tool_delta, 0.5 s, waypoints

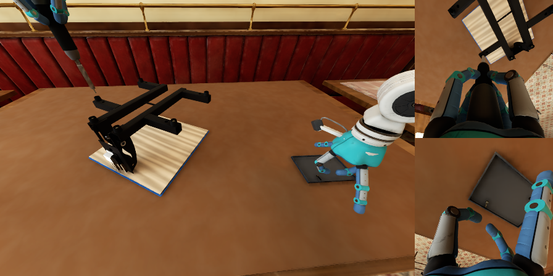R 326 312 207, 0 100 -1, 99 0 -15, 14, tips 0 -14 111, 96 0 109, 0 14 111, -96 0 108. L -336 6 396, 4 100 0, 97 -4 -24, 22, tips 0 17 122, 17 0 123, 0 -18 122, -18 0 123. Base. Head 12 42. Camera 1119, 0 67 74, 100 0 0

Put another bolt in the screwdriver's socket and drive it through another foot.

R500500500500500500501t500499500i499500500m500500501r500500500 L502496508500500500485t500471479i458497461m499539469r541497465 B500500500 E501500
